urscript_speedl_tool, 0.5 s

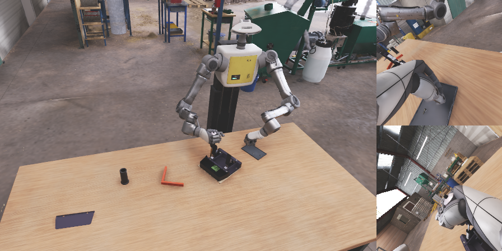R 249 896 1159, 99 -1 11, 10 -2 -99, 0, tips 22 62 116, 21 39 76, 6 37 75, -10 34 69. L 474 1111 1327, 0 100 9, 100 0 -7, 0, tips 19 -46 123, 20 -57 123, 8 -48 68, -11 -47 60. Base. Camera 1892, 2 58 81, 100 -4 0

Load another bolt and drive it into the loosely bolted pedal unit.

speedl(in_tool([0.000, 0.000, 0.000, 0.00, 0.00, 0.00]), a=5) # right
rq_move(255) # right
set_thumb([0.000, 0.000, 0.000]) # right
set_index([0.000, 0.000, 0.000]) # right
set_middle([0.000, 0.000, 0.000]) # right
set_ring([0.000, 0.000, 0.000]) # right
speedl(in_tool([0.000, 0.001, -0.006, 0.00, -0.01, 0.00]), a=5) # left
rq_move(255) # left
set_thumb([0.000, 0.000, 0.000]) # left
set_index([0.000, 0.000, 0.000]) # left
set_middle([-0.002, 0.000, 0.002]) # left
set_ring([0.000, 0.002, 0.000]) # left
set_base([0.000, 0.000, 0.000])
